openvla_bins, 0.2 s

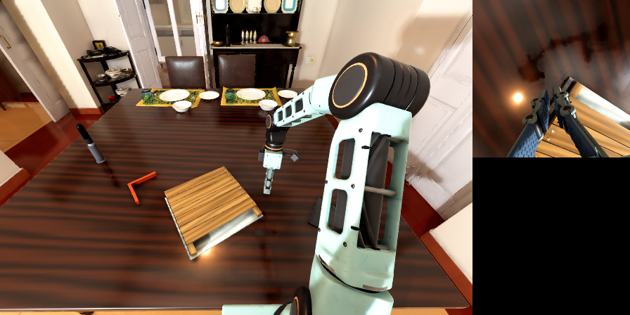R 127 124 753, -5 87 49, -16 47 -87, 10. Base. Camera 688, 0 -76 -66

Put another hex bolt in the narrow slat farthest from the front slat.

159 139 124 110 167 109 19 128 128 128
